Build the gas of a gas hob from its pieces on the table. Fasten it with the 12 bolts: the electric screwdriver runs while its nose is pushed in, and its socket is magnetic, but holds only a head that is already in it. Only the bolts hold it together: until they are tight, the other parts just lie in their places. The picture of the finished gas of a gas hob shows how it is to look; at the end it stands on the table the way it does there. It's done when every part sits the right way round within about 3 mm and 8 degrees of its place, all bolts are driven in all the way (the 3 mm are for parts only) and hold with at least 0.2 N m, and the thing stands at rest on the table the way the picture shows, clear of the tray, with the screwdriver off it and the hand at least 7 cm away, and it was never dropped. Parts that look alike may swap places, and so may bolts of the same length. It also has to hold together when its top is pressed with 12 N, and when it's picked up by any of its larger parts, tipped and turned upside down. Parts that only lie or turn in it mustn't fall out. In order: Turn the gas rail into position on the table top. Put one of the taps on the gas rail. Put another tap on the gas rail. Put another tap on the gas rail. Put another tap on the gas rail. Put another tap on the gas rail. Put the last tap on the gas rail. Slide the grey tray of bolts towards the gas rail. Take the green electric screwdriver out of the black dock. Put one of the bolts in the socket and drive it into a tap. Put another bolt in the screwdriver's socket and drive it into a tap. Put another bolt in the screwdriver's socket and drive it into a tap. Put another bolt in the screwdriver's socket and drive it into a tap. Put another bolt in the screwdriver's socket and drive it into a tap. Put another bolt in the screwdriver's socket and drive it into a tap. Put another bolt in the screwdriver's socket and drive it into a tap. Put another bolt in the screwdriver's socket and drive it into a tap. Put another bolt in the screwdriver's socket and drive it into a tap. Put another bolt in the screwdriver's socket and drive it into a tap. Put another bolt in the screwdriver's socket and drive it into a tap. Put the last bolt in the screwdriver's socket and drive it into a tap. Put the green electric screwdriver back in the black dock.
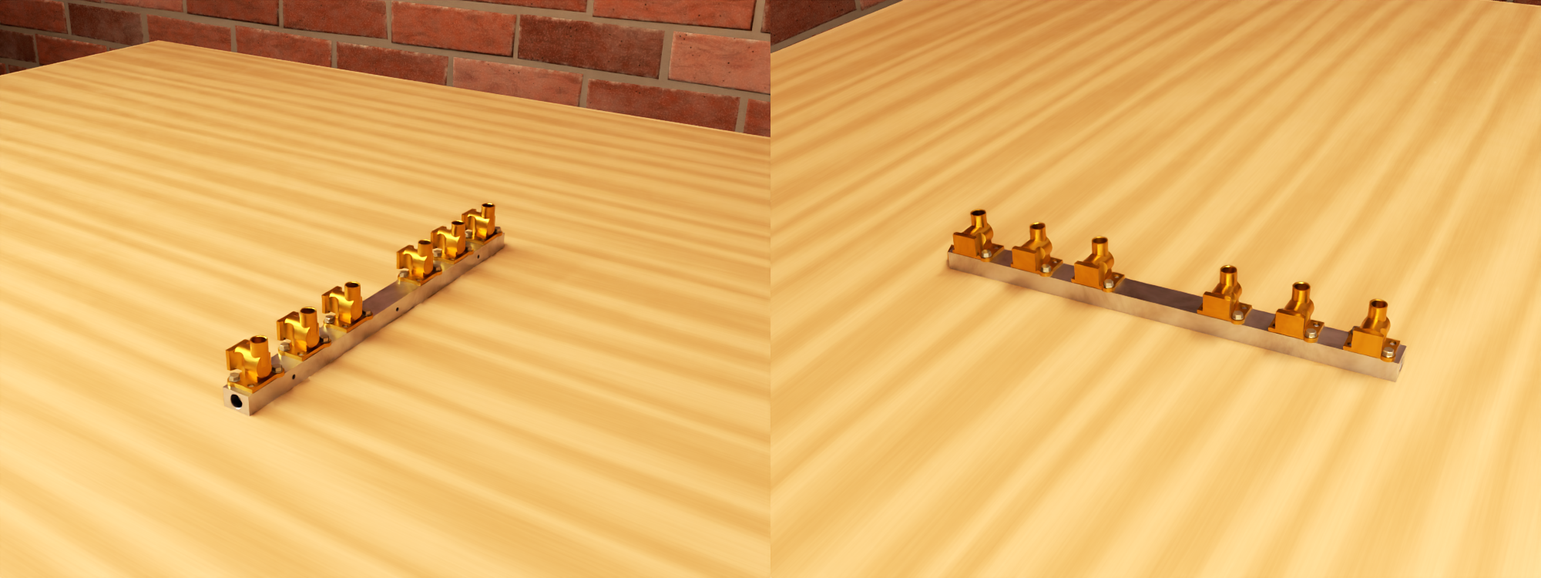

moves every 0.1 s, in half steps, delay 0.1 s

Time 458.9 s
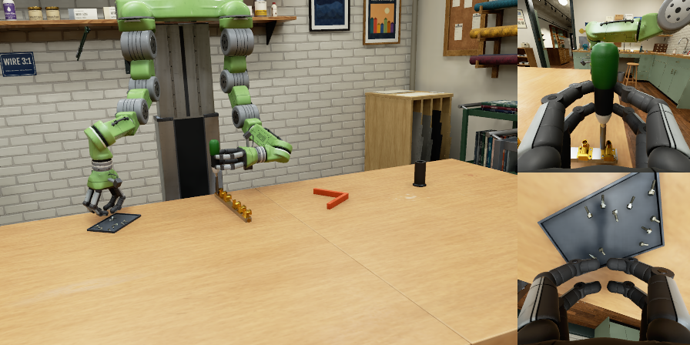C515 R374614590493600506439500421008t518488630i518512631m482512631r482488631e384542663 L459586636409500459459500591022t518519645i518481645m482481645r482519645e484559726

hold
hold
L501498503
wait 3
L500502500498500499500
L498506499
L500508500
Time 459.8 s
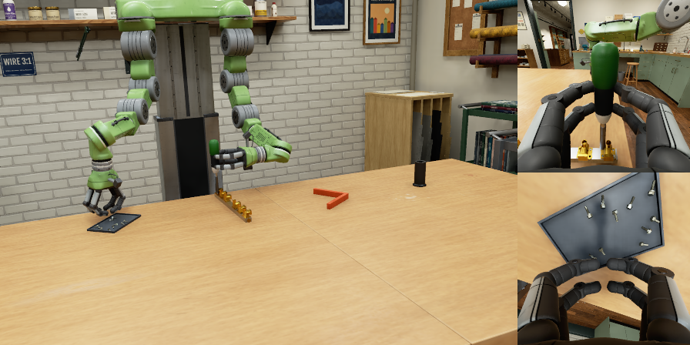C515 R374614590493600506439500421008t518488630i518512631m482512631r482488631e384542663 L459586636409500459459501591022t518519645i518481645m482481645r482519645e483559727

L502510501m499543472
L502508501
hold
L499506502
hold
